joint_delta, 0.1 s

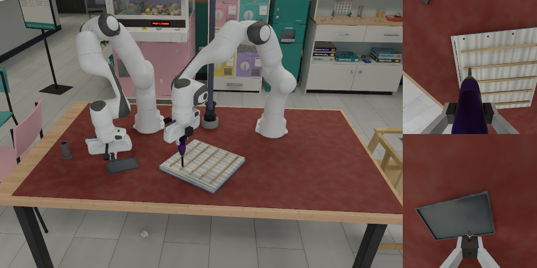R joints -79 27 56 149 -46 27 -171, 455 -448 63, -4 9 -100, 13 -99 -9, 2. L joints 71 25 -24 110 17 48 -89, 472 -107 182, -3 -4 -100, -81 59 0, 35. Camera 1731 66 973, -86 -6 -51, -7 100 0

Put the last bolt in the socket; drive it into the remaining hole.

R500507520495591518599498 L500504501503500492499490
